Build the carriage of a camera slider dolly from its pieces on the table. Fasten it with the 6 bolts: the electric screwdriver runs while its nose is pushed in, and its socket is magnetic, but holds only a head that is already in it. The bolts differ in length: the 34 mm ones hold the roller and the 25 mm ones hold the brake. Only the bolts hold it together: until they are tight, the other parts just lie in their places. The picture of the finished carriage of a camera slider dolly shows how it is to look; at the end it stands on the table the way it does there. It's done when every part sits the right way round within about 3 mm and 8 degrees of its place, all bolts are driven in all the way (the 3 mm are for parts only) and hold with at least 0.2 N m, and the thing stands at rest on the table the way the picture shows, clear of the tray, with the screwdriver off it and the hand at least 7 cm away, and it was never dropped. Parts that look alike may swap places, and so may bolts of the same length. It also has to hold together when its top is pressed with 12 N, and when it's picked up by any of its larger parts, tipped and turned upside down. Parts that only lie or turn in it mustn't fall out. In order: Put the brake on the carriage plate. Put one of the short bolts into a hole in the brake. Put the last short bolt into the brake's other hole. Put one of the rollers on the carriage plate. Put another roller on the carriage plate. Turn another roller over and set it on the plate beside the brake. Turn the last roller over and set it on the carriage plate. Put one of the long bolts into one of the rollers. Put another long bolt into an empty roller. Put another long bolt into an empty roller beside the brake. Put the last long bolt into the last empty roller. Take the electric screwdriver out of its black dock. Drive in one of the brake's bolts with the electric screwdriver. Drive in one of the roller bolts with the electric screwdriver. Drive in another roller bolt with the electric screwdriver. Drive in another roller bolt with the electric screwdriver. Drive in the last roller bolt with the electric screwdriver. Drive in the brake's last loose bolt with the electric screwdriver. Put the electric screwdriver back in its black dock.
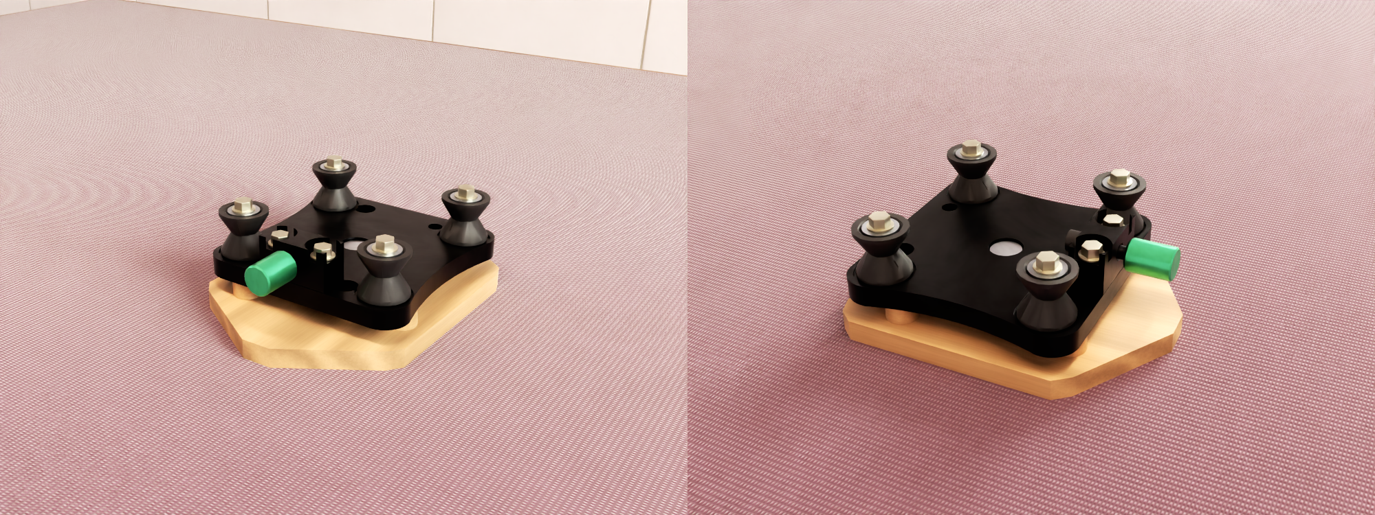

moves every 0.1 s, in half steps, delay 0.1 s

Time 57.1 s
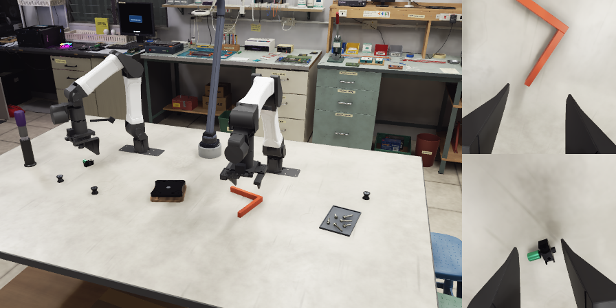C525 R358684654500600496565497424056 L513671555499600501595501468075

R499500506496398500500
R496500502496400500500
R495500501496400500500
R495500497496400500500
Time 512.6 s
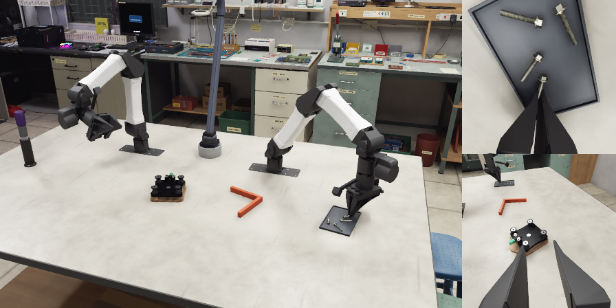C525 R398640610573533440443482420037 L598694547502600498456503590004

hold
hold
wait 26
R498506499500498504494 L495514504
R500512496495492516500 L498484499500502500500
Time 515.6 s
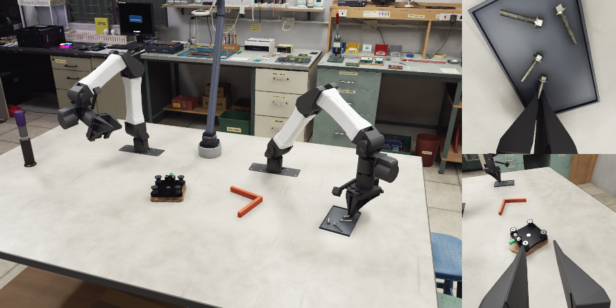C525 R398640610573533440443482420037 L598694547502600498456503590004

R508520491491486527494 L498458492495500501500
R516528484486476540500 L490438485491498504500
R526534476481468552497 L475424476487498506500
R537536468474458559500 L449418468482500510500
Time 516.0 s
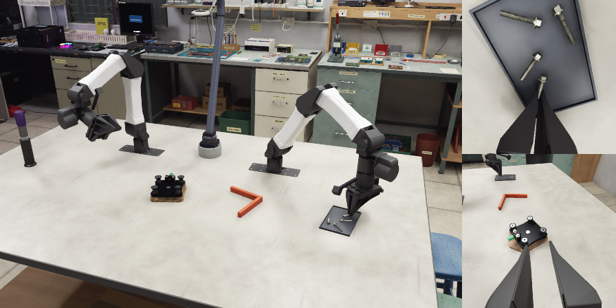C525 R400641609574536443449476418024 L598692547501600498456502590004

R542538460469454565500 L418414461477504515500
R547538456465450568500 L386408454472508516500
R550538451462450568500 L362408451468514518500
R550538446458450568500 L342414460471516522500
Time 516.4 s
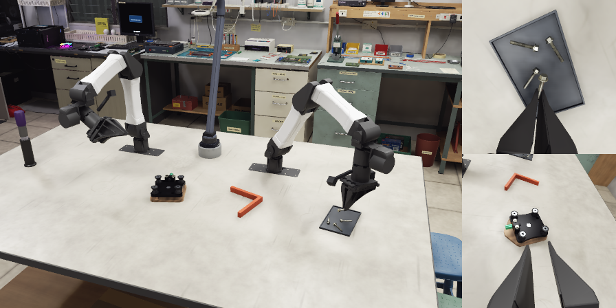C525 R407644605575548454475456414024 L589683542497599490458508591004

R550536443453450568500 L334424470471518525500
R553534438451450567500 L337428478472518528500
R557530434448452565500 L337432490474518529500
R562524430445452563500 L337428501475518531500
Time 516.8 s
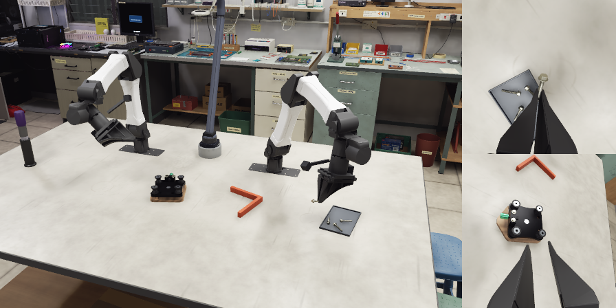C525 R416647600571558461505440420024 L569675539488598482467513593004

R567518426442454559500 L336426510475520531500
R571510423440454558500 L338422516475522534500
R577500420437456556500 L339422526477522535500
R584492420434456554500 L341424537479524536500
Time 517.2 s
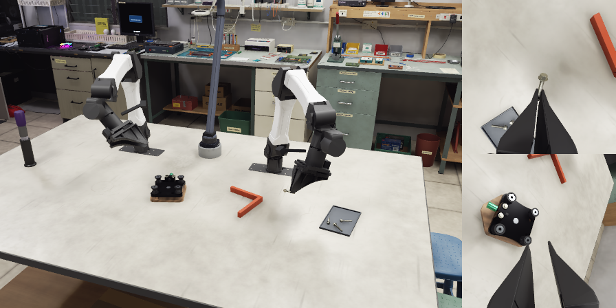C525 R428649593566566463538429441024 L547667540474593476476518595004

R594484423431458550500 L344426552482524538500
R604478429429458546500 L348428566484526539500
R614470433429460542500 L354428574488526540500
R624462439427462538500 L359430582490528541500
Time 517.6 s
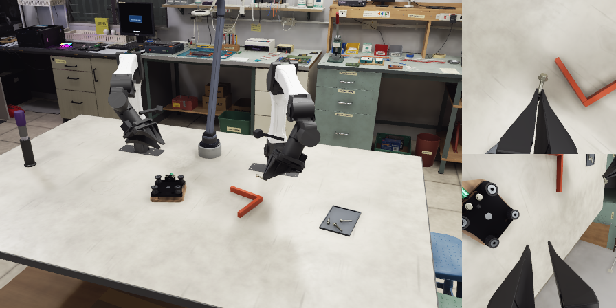C525 R445646585561567457565427478024 L523658548455586474487523596004

R633454444427464534500 L366434590493528540500
R638448451428466527500 L376442601494530538500
R640446459432470520500 L389450606496530535500
R637450469442474512500 L408460601496528530500
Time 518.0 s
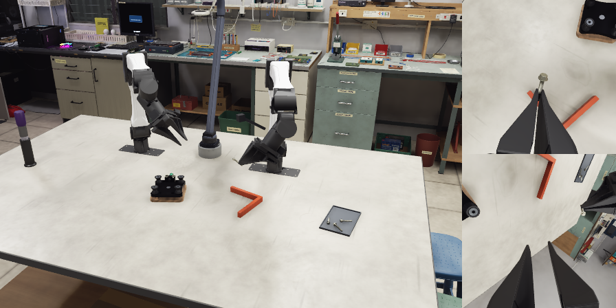C525 R465640581562561450575435513024 L505650561440577479499525597004

R626462475452478507500 L429470586497522524500
R606476477465484505500 L452478562498516520500
R582490474475490504500 L469484540
R556498472483494502500
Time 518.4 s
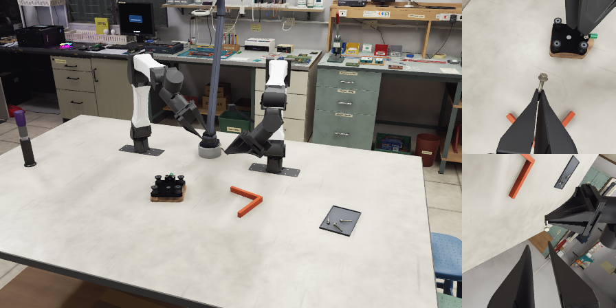C525 R483635581567553447573442534024 L495647573431571486508527596004

R534502474
L490492508500502507500
hold
hold
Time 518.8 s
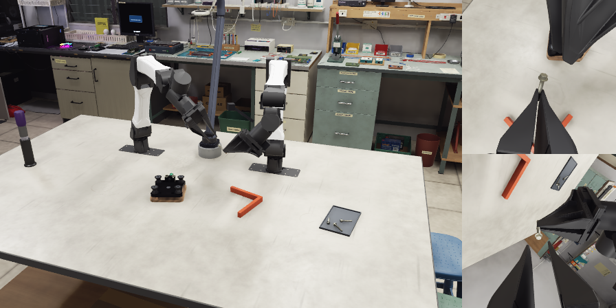C525 R488636580567552447573443537024 L494647574430570486508527596004

hold
hold
R509494484493500500500
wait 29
R510498487
R511508490498498499500
R514522492503496495500
R518530490504496493500
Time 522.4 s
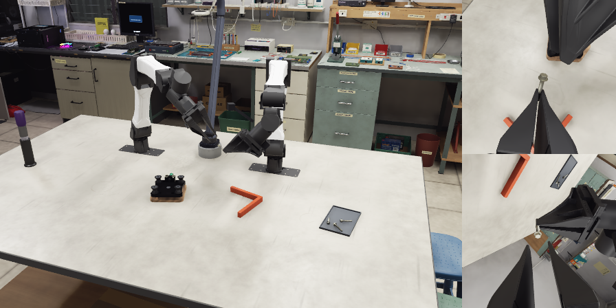C525 R488635580567551446573443538024 L494646574430570486508527596004

R524536484
R531534479504496493500
R538524476502496492500
R535518472501500494500
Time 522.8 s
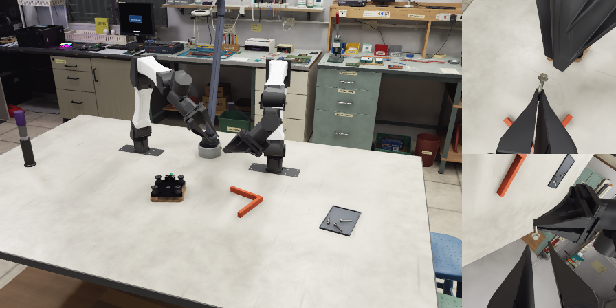C525 R490637578569549447572442539024 L494646574430570486508527596004

R531508472498502496500
R527494474494504494500
R525490478
R522492483
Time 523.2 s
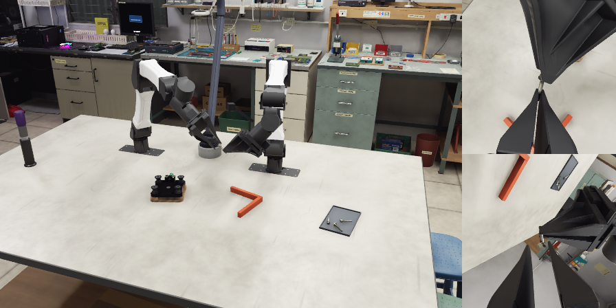C525 R492640576569550447572441538024 L494646574430570486508527596004

hold
hold
hold
R514498488497502498494
hold
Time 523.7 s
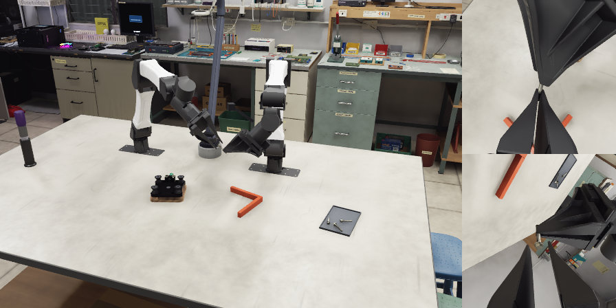C525 R492640575569549446571441538024 L494647574430570486508527596004

R514498488497502498494
hold
R514498488497502498496
hold
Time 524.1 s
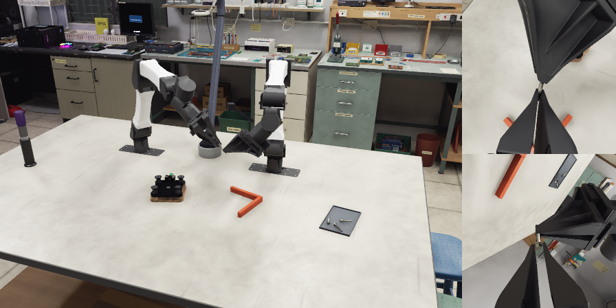C525 R493639575569549446571441538012 L494647574430570486508527596004

hold
hold
R514498488499500497497
hold
hold
L493494508
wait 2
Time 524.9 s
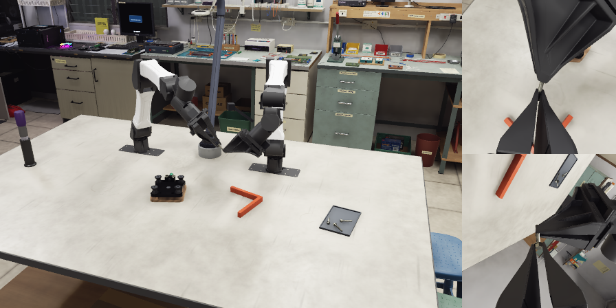C525 R493639575568549446572441538010 L494646574430570486508527596004

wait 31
L493494508500502504514
hold
hold
hold
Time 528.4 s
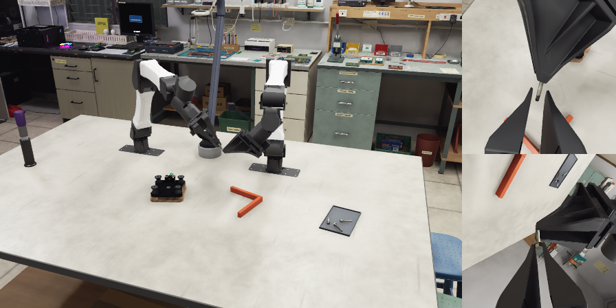C525 R493639575568549446572441538010 L494646574430570486508527596018

R512498491
R509496496 L497490510500506504500
R503492499498498499500 L504486514498508503500
R497488505 L513482513497510501500
R491486511500500500500 L524480510499510497500
R477490512502506504500 L542482492496504491500
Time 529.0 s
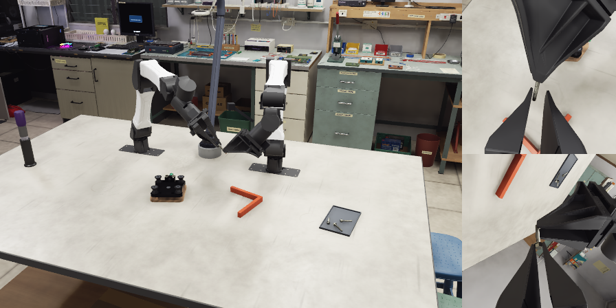C525 R492639575568549446572441538010 L495647575430570487509527596018

R459498511509514508500 L558490472495498481516
R443518506519526516500 L573504450496494472500
R431540499526536522500 L587516431495490465500
R418558493534546529500 L601528415498488460500
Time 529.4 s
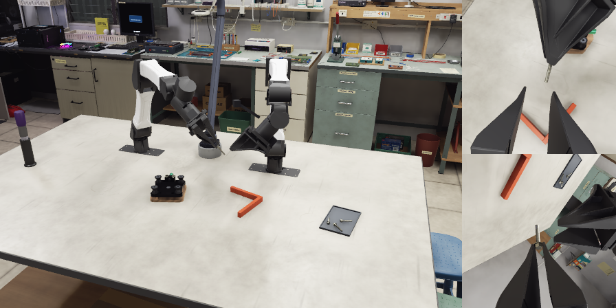C525 R490641575565553445575443533010 L502644571434574484509529595034

R406572491539554537500 L613536406499486458500
R397576490540558542500 L622544407502486457500
R388582490543562546500 L630546414505488456500
R378596498546562552500 L633548423507488457500
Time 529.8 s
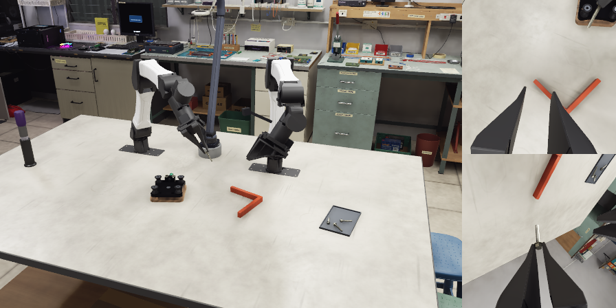C525 R481647574549566443585449513010 L514647558446582478506529596034

R372602508545562557500 L638550431508490458500
R378594514541558557500 L644552441511490458500
R390580514536552554500 L649556451513492459500
R405574516531542546500 L653560458516492461500
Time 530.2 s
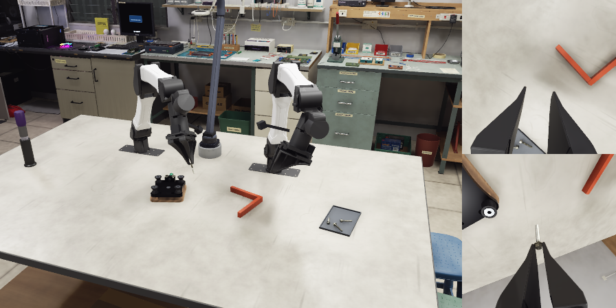C525 R466659573515584448594471481010 L534653545465591477502526597034

R418576517526534539500 L653566465518494462500
R434574517521526531500 L652568474519494465500
R451570513 L651568484520496466500
R466564510 L652568494524496468500
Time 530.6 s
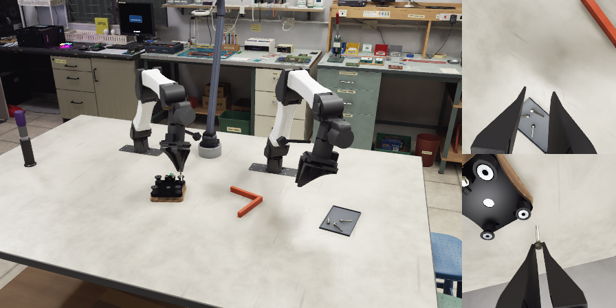C525 R458666575495590456593488466010 L555661538480596480500520598034

R475560511512508512500 L653566500524496468500
R482548503 L653566504523496469500
L650568509522494474500
L640570511520494477500
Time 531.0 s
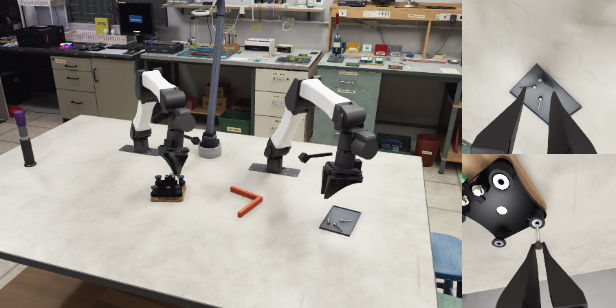C525 R455671577491591460593494464010 L575669536494599488497512599034

L627572505516494481500
L598574511514496488500
L563578519515498495500
L536570521513500498500
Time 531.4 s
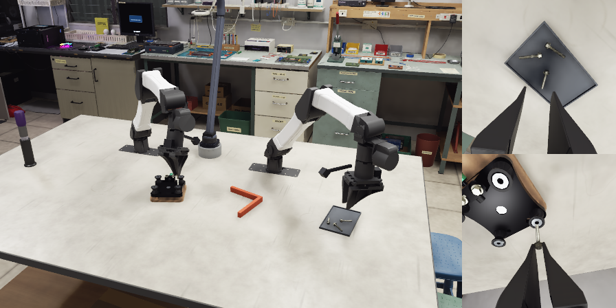C525 R455671577491591460593494464010 L592679537501600495493505600034

L518556517510502499500
L507546516
hold
L505528508
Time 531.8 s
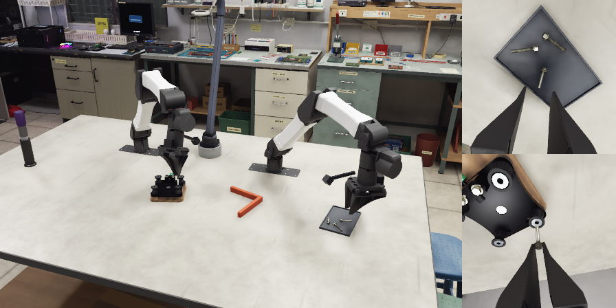C525 R455671577491591460593494464010 L594684539501600498492502600034

hold
hold
hold
hold
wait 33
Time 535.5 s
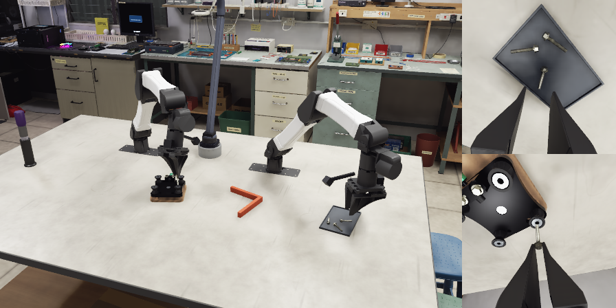C525 R455671577491591460593494464010 L594684539502600498492502600034

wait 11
R494514494499508502500
R497498494496512500500
R498492492494514499500
hold
hold
R497494494496508500500
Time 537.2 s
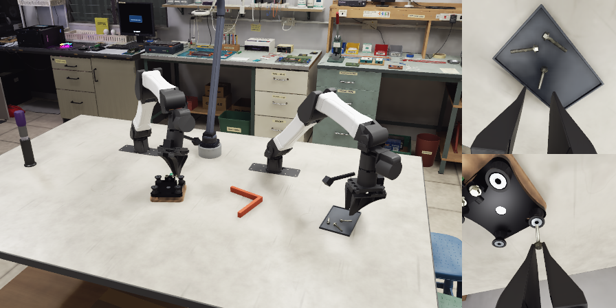C525 R455671577490591460592493461010 L594684539502600498492502600034

R497494494
hold
hold
hold
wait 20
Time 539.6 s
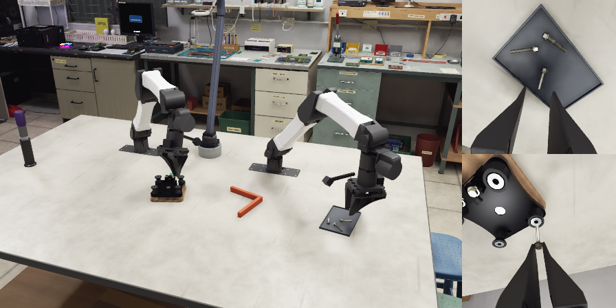C525 R455671577490591460591492459010 L594684539502600498492502600034

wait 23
R498504496499502502500
R501522498503500502500
R502532501507500504500
R502538501
R502542501509500505500
R500544500509500505500
R500540500
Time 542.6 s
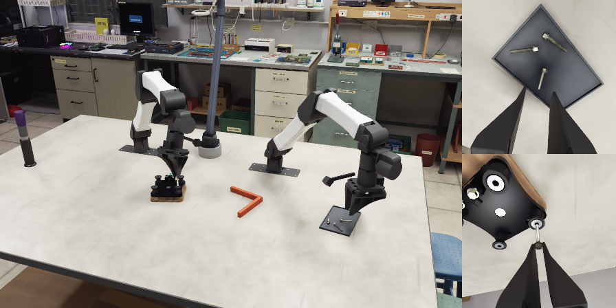C525 R455672577489591460591493459010 L594685539502600498492502600034

hold
R500526500505500503500
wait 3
R500522500
hold
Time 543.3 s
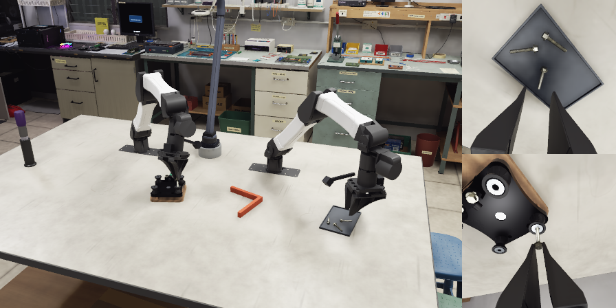C525 R455675577488592462591495459010 L594685539502600498492502600034

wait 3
R499524497503506502500
R499526495501514503500
R499528495501516503500
R497530494501518503500
R497532494501516503500
R498532492502516504500
